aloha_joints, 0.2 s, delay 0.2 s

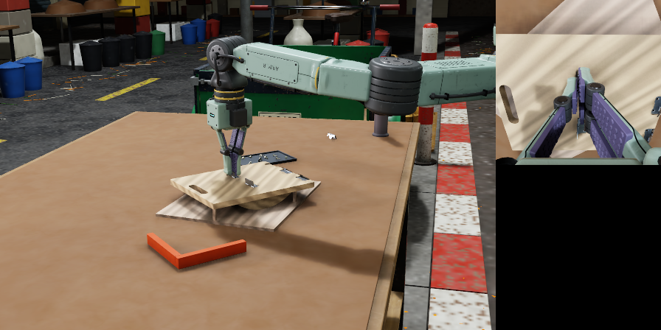R joints -53 91 84 76 90 95 19, 819 152 65, 2 -3 -100, -68 -74 1, 0. Torso joints 603. Base. Camera 385 1511 483, 27 -92 -28, -96 -27 -2
[-0.920, 1.585, 1.459, 1.320, 1.565, 1.657, 0.339, 0.00, 0.603, 0.000, 0.000, 0.000]

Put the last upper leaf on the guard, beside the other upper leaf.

[-0.897, 1.584, 1.462, 1.275, 1.545, 1.684, 0.360, 0.00, 0.603, 0.000, 0.000, 0.000]
